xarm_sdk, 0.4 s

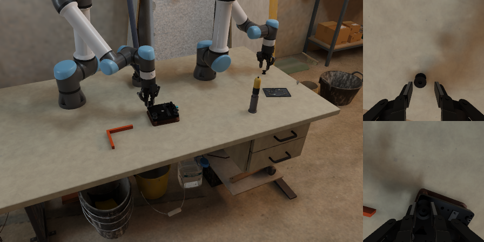R 336 -53 835, 0 0 -100, -29 96 0, 26. L 180 796 814, 0 -1 -100, -96 -29 0, 44. Camera 1672 -469 1715, -74 33 -59, 40 91 1
right.set_servo_cartesian([335.9, -53.3, 835.3, 179.9, 0.1, -163.3])
right.set_gripper_position(261)
left.set_servo_cartesian([180.5, 796.0, 813.9, 179.9, -0.5, -72.9])
left.set_gripper_position(438)

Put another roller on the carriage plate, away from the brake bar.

right.set_servo_cartesian([337.6, -56.2, 831.2, 179.9, 0.1, -163.3])
right.set_gripper_position(1)
left.set_servo_cartesian([180.7, 796.3, 814.1, 179.9, -0.5, -72.9])
